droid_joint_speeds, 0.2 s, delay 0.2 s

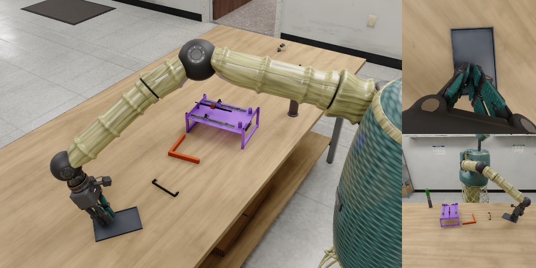R joints 103 10 41 63 -43 -74 -154, 862 -71 27, -31 -3 -95, -11 99 0, 11. Torso joints 607. Base. Camera 414 646 946, 14 -78 -61, -99 -15 -3

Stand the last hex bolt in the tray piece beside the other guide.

[0.00, 0.00, 0.00, 0.01, 0.00, 0.01, 0.00, 0.95, 0.000, 0.000, 0.000, 0.00]
